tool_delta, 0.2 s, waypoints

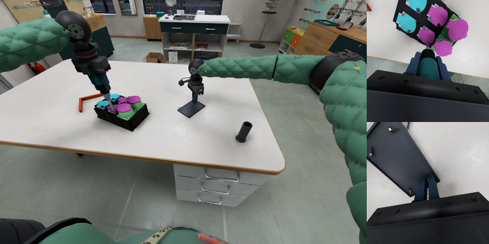R 71 509 679, 0 100 0, -42 0 91, 6. L -340 307 503, -1 100 0, 99 1 -12, 36. Base. Camera 525, 0 72 70, 100 0 0

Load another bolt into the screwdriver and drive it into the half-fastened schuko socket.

R502499500500500500504 L500500502499500500494
